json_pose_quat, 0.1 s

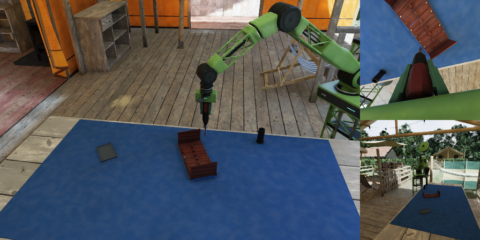R 1015 -121 261, 0 0 -100, 82 -57 0, 34. Base. Camera 1643 1026 1097, -32 -77 -56, -92 40 -3
{"arm": {"position": [1.015, -0.121, 0.261], "rotation": [0.001, -0.886, -0.463, 0.002], "gripper": 0.034}, "base": [0.000, 0.000, 0.000]}

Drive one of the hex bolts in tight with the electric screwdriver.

{"arm": {"position": [1.020, -0.142, 0.228], "rotation": [-0.001, -0.884, -0.468, 0.000], "gripper": 0.001}}
